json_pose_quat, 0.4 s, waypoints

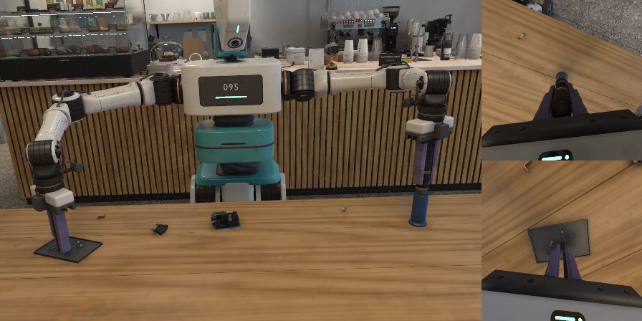R 515 -439 19, 0 0 -100, 60 80 0, 9. L 394 528 138, 0 0 -100, -50 86 0, 31. Base. Camera 1406 72 552, -94 -4 -33, -3 100 -4
{"right": {"position": [0.515, -0.439, 0.019], "rotation": [0.003, -0.317, -0.948, 0.000], "gripper": 0.009}, "left": {"position": [0.394, 0.528, 0.138], "rotation": [0.002, 0.260, -0.965, 0.000], "gripper": 0.031}, "base": [0.000, 0.000, 0.000]}

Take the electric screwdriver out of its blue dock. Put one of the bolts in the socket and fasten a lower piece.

{"right": {"position": [0.514, -0.438, 0.013], "gripper": 0.000}, "left": {"rotation": [0.000, 0.262, -0.965, 0.003], "gripper": 0.021}}
